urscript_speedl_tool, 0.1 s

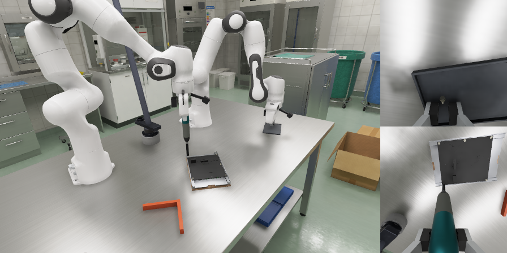R -42 352 906, -1 100 0, 2 0 -100, 31. L 471 567 1266, 0 100 0, -52 0 -85, 12. Camera 585, -2 41 91, 100 5 0

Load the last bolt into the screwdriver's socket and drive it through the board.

speedl(in_tool([0.002, -0.001, 0.014, 0.00, 0.00, 0.00]), a=5) # right
rq_move(254) # right
speedl(in_tool([-0.003, -0.004, 0.007, 0.00, 0.00, 0.00]), a=5) # left
rq_move(215) # left
